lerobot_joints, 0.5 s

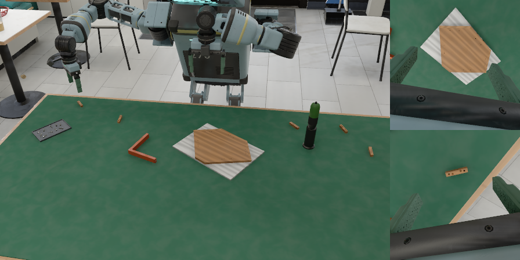R joints 85 112 -67 106 99 -75 41, 296 -627 875, 1 -1 -100, -71 -70 0, 110. L joints 133 17 -72 100 -74 108 -92, 431 33 1061, 1 -1 -100, 0 100 -1, 110. Torso joints 354. Base. Camera 1770 258 1752, -79 -17 -59, -18 98 -4
{"right_j1.pos": 84.7, "right_j2.pos": 112.4, "right_j3.pos": -67.4, "right_j4.pos": 106.2, "right_j5.pos": 98.9, "right_j6.pos": -75.0, "right_j7.pos": 40.8, "right_grip.pos": 100, "left_j1.pos": 133.3, "left_j2.pos": 17.3, "left_j3.pos": -72.3, "left_j4.pos": 100.4, "left_j5.pos": -73.6, "left_j6.pos": 108.3, "left_j7.pos": -92.4, "left_grip.pos": 100, "t1.pos": 354.1, "forward.pos": 0.0, "left.pos": 0.0, "turn_left.pos": 0.0}

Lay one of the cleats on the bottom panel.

{"right_j1.pos": 87.0, "right_j2.pos": 111.7, "right_j3.pos": -71.6, "right_j4.pos": 106.4, "right_j5.pos": 97.8, "right_j6.pos": -73.7, "right_j7.pos": 40.9, "right_grip.pos": 100, "left_j1.pos": 133.3, "left_j2.pos": 17.3, "left_j3.pos": -72.3, "left_j4.pos": 100.4, "left_j5.pos": -73.6, "left_j6.pos": 108.3, "left_j7.pos": -92.4, "left_grip.pos": 100, "t1.pos": 354.2, "forward.pos": 0.1, "left.pos": 0.2, "turn_left.pos": 0.0}
